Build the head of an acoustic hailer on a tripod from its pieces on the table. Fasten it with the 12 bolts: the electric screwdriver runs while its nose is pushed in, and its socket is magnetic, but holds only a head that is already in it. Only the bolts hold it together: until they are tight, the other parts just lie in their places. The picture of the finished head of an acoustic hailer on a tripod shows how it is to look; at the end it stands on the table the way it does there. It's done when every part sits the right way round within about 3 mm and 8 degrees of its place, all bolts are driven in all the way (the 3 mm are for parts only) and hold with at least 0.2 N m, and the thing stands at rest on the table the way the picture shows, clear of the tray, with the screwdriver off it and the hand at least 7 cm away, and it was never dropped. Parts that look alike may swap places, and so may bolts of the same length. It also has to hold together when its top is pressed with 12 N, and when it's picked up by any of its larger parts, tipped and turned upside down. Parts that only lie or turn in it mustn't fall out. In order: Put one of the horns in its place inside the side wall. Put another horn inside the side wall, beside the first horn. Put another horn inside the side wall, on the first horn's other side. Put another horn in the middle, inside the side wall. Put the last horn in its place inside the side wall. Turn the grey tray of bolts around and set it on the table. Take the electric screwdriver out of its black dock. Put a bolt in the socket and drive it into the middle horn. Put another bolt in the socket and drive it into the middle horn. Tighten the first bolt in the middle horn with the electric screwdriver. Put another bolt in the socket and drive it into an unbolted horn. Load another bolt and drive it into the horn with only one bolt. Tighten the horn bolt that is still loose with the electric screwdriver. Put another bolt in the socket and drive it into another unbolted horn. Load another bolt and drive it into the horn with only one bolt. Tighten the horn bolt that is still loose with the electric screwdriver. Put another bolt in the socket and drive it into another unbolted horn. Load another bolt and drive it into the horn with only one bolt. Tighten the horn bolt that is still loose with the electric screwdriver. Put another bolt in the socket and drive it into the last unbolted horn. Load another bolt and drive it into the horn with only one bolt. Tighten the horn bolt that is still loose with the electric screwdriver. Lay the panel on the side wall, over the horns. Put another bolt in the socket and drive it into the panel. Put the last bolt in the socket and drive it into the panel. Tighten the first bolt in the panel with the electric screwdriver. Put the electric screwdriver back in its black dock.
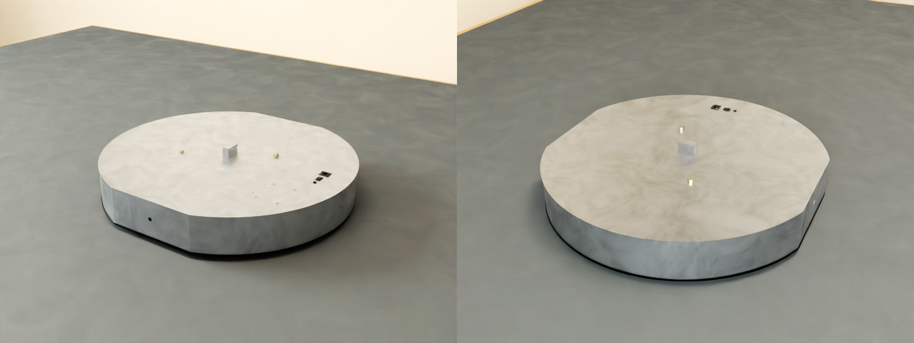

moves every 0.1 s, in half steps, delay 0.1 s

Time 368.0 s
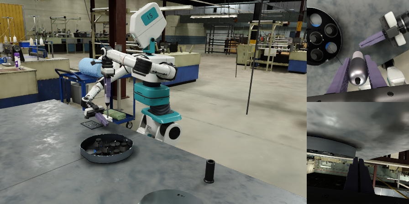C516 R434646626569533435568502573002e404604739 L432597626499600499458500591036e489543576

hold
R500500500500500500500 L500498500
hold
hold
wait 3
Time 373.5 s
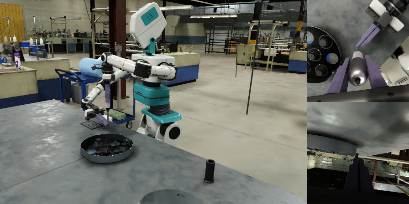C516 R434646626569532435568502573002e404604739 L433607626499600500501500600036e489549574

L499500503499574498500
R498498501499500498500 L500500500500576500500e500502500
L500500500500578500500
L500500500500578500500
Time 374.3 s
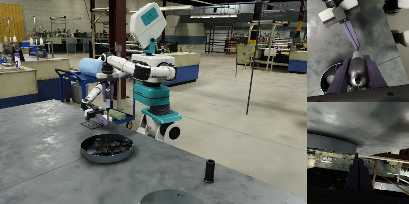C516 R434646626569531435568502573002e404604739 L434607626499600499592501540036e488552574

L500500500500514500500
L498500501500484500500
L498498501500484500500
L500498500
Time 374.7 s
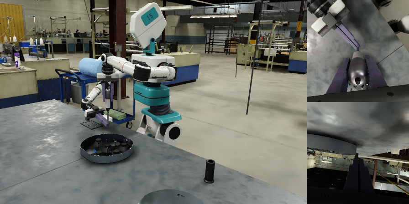C516 R434646626569531435568502573002e404604739 L434607626499600500595501532036e488553575

hold
hold
hold
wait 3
L500498500500500500500
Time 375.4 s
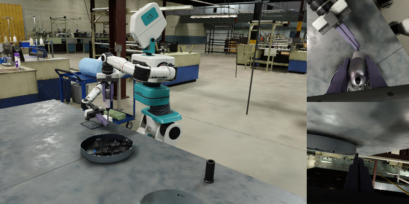C516 R434646626569531435568502573002e404604739 L434607626499600500595501533036e488553574

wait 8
R500500500500500500520
hold
hold
hold
hold
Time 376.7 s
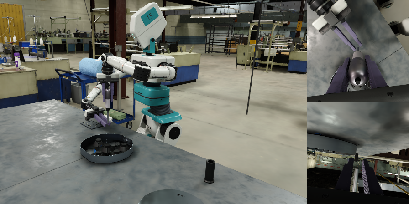C516 R434646626569531435568502573022e404604739 L434607626499600500595501533036e488553574

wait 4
R498500504 L500494500
R492500510 L500488500
R484500516502498503500 L503482489
R476502526508494509500 L507480477
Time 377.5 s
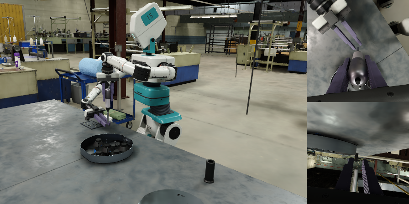C516 R433646627569532435568502573022e404603740 L434606626499600500595501533036e489552574

R464504538517486520500 L514482457
R454506548523478531500e463432489 L519486438
R449508558531472544500 L524492423e558498472
R441508565535466556500 L527496412
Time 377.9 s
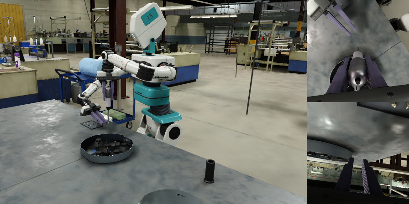C516 R424647636568552449558503581022e397590739 L437603615499600500595501533036e498552569

R432506566535462563500 L527498409
R430506562532460565503 L526500408
R433506559524454565500 L528498406
R438506553515446561496 L528498406
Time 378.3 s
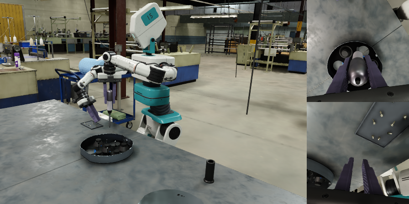C516 R408649652540591487526502596025e393572732 L443603592499600500595501533036e512554564

R447506543508440556500 L527498405
R453506538504434549489 L527500405
R456508531496430544500 L528502406
R455508527490430541500 L527504412
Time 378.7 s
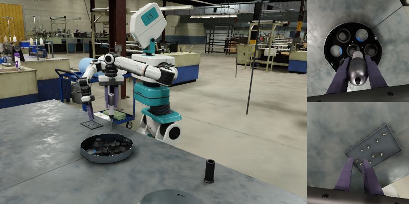C516 R397651660508600500483502599014e392564733 L449603573499600499595501533036e522555562

R456508524486430539497 L520518428
R459510522481432535496e497486565 L514534445
R469516518481442527500 L508546467e513508499
R479522515483454522500 L504548484
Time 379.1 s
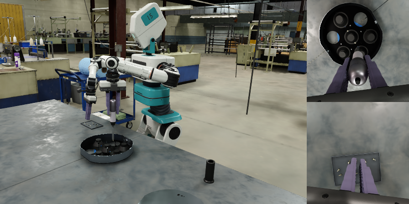C516 R387653666483597485436501577009e391562746 L453609559500600499595501533036e526558562

R486526508487468513500 L500540493
R493526504492482507500 L499530498
R496522500497492502500 L498514501
R498516501
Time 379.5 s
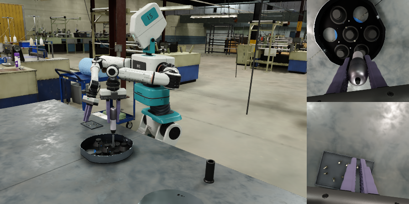C516 R385659667479594473421500561009e392565752 L453617557500600499595501533036e527560562

R498508501
L500496500
hold
hold
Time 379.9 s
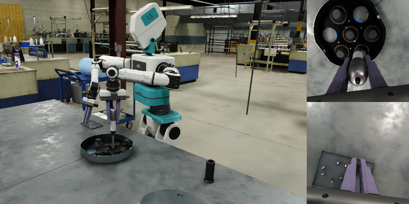C516 R384660667479594473421500561009e392565752 L453617557499600499595501533036e527560562

hold
hold
hold
hold
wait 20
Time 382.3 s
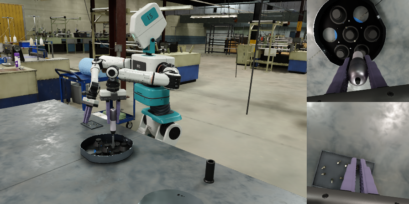C516 R384660667479594473421500561009e392565752 L453617557499600499595501533036e527560562

hold
hold
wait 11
R500502500 L499504503
R500506500 L498514504
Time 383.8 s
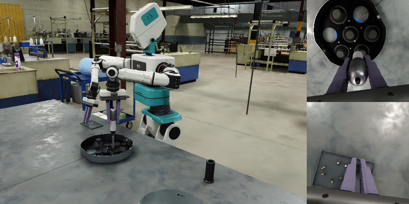C516 R384660667479594473421500561009e392565752 L453617557499600499595501533036e527560562

R500510500 L499522505
R500512500 L500522504
R500510500 L501518502
R501508502 L500512500
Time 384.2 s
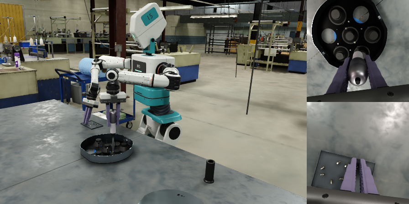C516 R384662667479594473421500561009e392567752 L452622558499600499595501532036e528561562

R501506502 L500508500
R500504500
L500502500
hold
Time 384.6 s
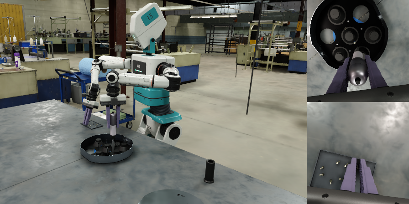C516 R384663667479594473421500561009e392567752 L452624558499600499595501532036e528562562

L498500501
L498500501
hold
hold
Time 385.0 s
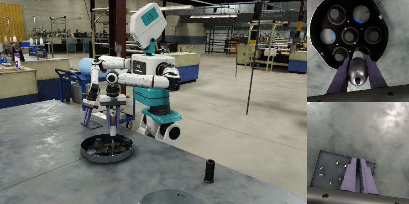C516 R384663667479594473421500561009e392567752 L452624558499600499595501532036e527562562

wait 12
R498502501
R498500501 L502498499
hold
R498502501
L501500502
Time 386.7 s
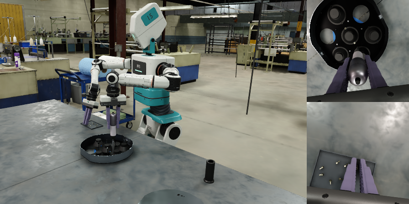C516 R384663667479594473421500561009e392567752 L453624558499600499595501532036e528562562

R498504501 L500502500
L500502500
hold
hold
hold
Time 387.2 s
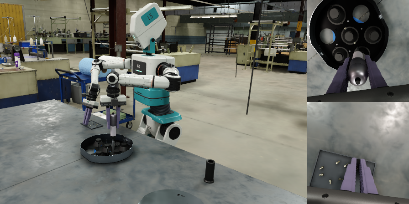C516 R384663667480594473421500561009e392567752 L453625558499600499595501532036e528562562

hold
L500500500
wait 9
L496500500
L493500500
L491500501
hold
L498500501
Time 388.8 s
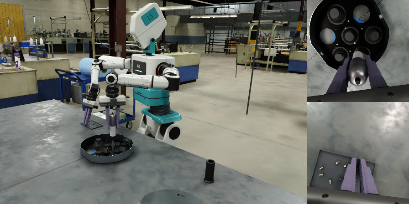C516 R384663667479594473421500561009e392567752 L452625558501600499595500533036e526562562

L503500501
hold
L502500499
hold
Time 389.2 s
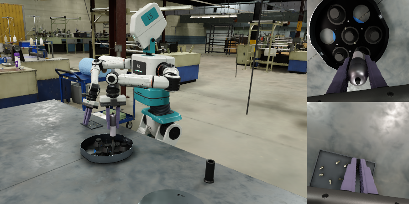C516 R384663667479594473421500561009e392567752 L452625558499600499595501532036e527562562

L500500500
hold
hold
hold
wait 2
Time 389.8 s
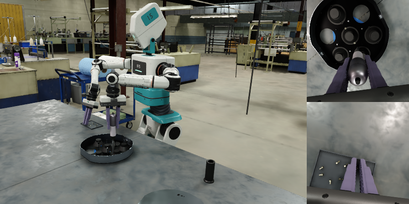C516 R384663667480594473421500561009e392567752 L452625558499600499595501532036e527562562

L500504500
L500506500
L500510500
hold
L500508500
hold
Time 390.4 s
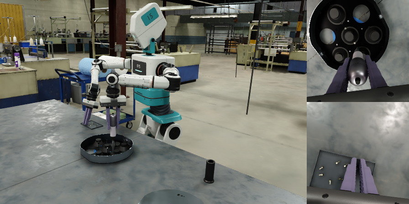C516 R384663667479594473421500561009e392567752 L452626558499600499595501532036e527562562

hold
hold
hold
hold
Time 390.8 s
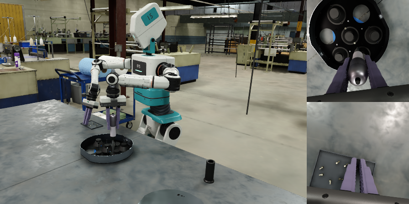C516 R384663667479594473421500561009e392567752 L452626558499600499595501532036e527563562

hold
L500504500
L500500500
L500498500
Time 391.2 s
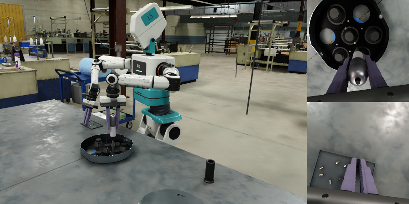C516 R384663667479594473421500561009e392567752 L452625558499600499595501532036e527562562

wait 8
L500502500
L500504500
L498508501
L498510501
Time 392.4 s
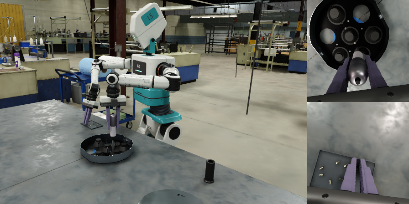C516 R384663667479594473421500561009e392567752 L452625558499600499595501532036e527563562

hold
hold
hold
hold
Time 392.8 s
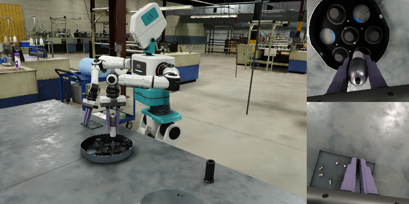C516 R384663667479594473421500561009e392567752 L452626558499600498595501533036e527563562

hold
hold
hold
hold
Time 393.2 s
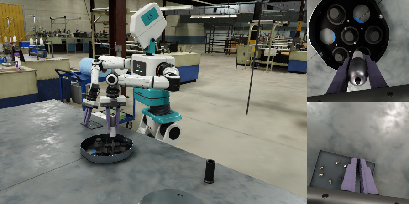C516 R384663667479594473421500561009e392567752 L452626558499600498595501533036e527563562

L500500500
L500498500
L500498500
hold
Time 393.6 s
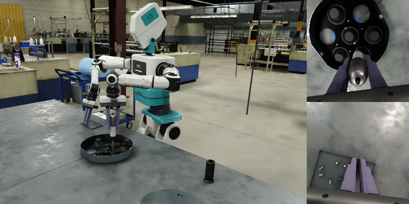C516 R384663667479594473421500561009e392567752 L452626558499600499595501532036e528563562

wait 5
R500504500500500500497
hold
hold
R500504500500500500508
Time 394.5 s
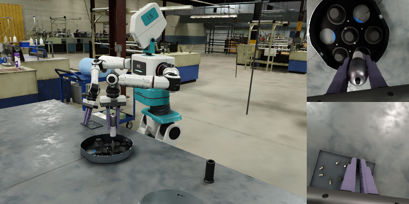C516 R384663667479594473421500561004e392567752 L452626558499600499595501532036e528563562

R502504499500500500497
hold
R502504499500500500497
hold
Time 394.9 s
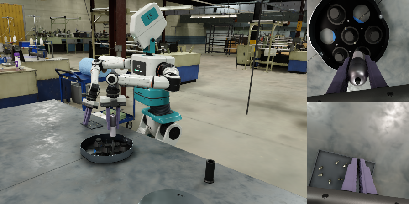C516 R384663667479594473421500561007e392567752 L452626558499600499595501532036e527563562

hold
hold
hold
hold
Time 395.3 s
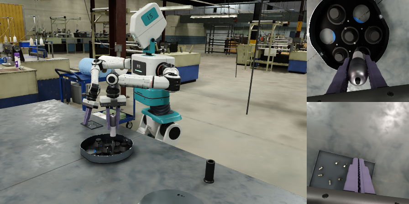C516 R384663667479594473421500561002e392567752 L452626558499600499595501532036e527563562

hold
hold
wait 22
R500498500 L500494500
R502492499 L500488500
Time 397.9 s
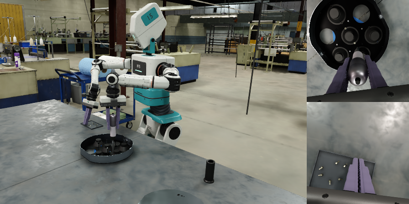C516 R384663667479594473421500561002e392567752 L452626558499600499595501532036e528563562

R502482499502504499500 L500468500
R506474499502512496500 L498448504
R515472494507524491500 L495442515
R521474488513538487500 L492444530
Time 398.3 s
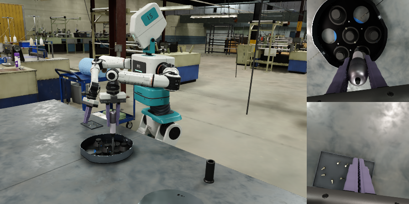C516 R385659667479595476425500566002e391565749 L452618558499600499595501533036e527560562

R529478483517554481500 L485450549
R540484477517564474500 L479458563
R545490473514568469500 L478470576e467482503
R546490472511570468500 L476478582
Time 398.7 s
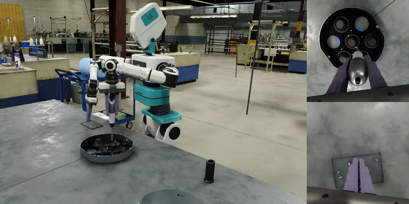C516 R393654662490599494459501591002e392565734 L449608570499600499594501533036e521557562

R547488470506570466500 L476482584
R547486465500570465500 L476482584
R547486462497568464500 L475482583
R551486456492564463500 L476484582
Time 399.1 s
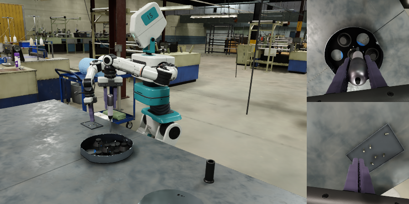C516 R404651655515599497513501599002e393568729 L443604589499600499594501533036e511554564

R557488447484556458500 L476484582e449482516
R562490440477548453500 L476482584
R570494433472538449500e506556526 L474480585
R574494428467528448500 L475478587e446462530
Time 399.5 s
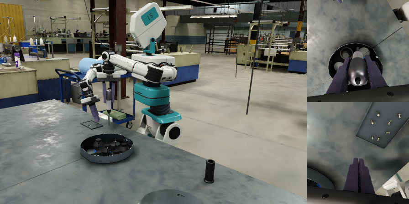C516 R417649642541587474552502586002e394578733 L438601607499600499594501533036e499551569

R569492431465522453500 L479482578
R557492443468520461500 L485486565
R540494458475514473500 L490490546
R526496473483508482500 L493492527
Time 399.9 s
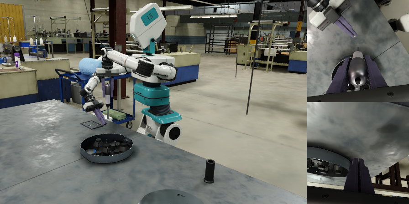C516 R431647628559562448566501576002e398593736 L434598623499600499595501533036e490545575

R513498487490504492500 L495494512e492490507
hold
L500498500
hold
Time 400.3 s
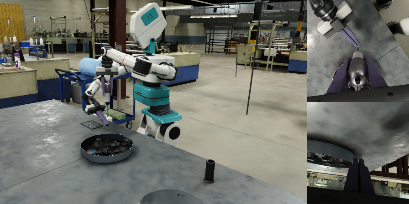C516 R433646626561555443568502574002e399595737 L433597626499600499595501533036e489544575

hold
hold
R500500500500500500497
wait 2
R500500500500500500504
hold
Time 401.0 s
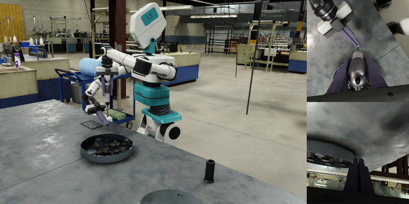C516 R433646626561555443568502574002e399595737 L433597626499600499595501533036e489544575

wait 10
R501500502500500500490
hold
hold
hold
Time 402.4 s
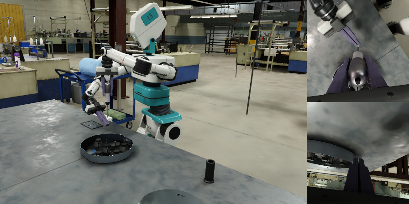C516 R433646626561555443568502574002e399595737 L433597626499600499595501533036e489544575

hold
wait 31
L501502502
L503510501
L503520501
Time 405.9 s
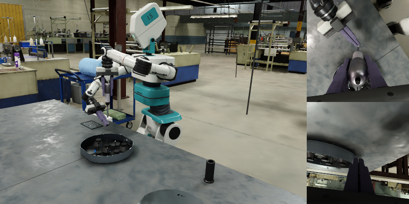C516 R433647626561555443568502574002e399595737 L434599626499600499594501533036e489545575

L503532501
L503534501
L503526501
R500498500 L501516502
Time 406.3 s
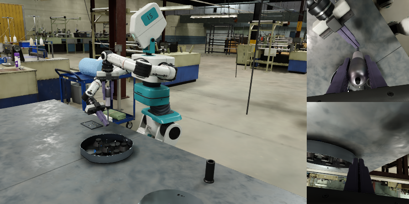C516 R433647626561555443568502574002e399595737 L434605626499600500595501533036e489548574

L500508500
L498504501500498500500
L496502498500492500500
L499502498500488500500
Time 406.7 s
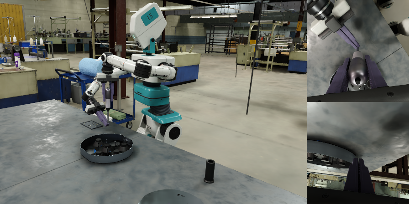C516 R433647626561555443568502574002e399595737 L434607626499600500594501535036e489549574

L504502500500486500500
L505500504500486500500
L499500505499486498500
L497502502499486498500
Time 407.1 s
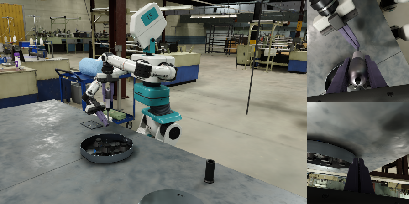C516 R434647626561555443568502574002e399595737 L434607626499600499589501546036e489549575

L500502496502486499500
L503502493503486501500
L505502501500486500500
L501502506497488499500
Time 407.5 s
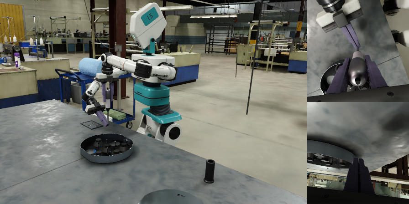C516 R434647626561555443568502574002e399595737 L434607626499600500584501554036e490549574

L495502503499488498500
L495502496502486499500
L502502496500486500500
L506502499500474500500
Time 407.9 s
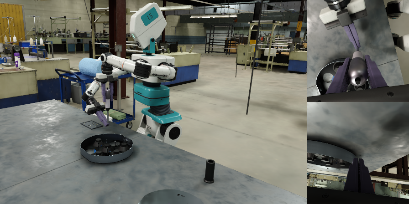C516 R433647626561555443568502574002e399595737 L433607626499600500578501562036e489548574

L503502501500450500500
L500502500499432498500e499488503
L497502499499426498500
L499504498500422500500
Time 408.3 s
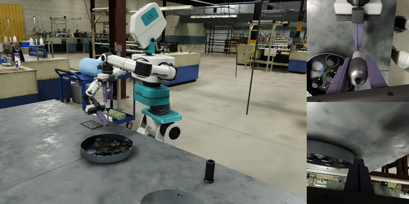C516 R433647626561555443568502574002e399595737 L433607626499600500543500590036e490547574

L502502499500422500500
L500500500500422500500
L500500500499422498500
L500500500499424498500
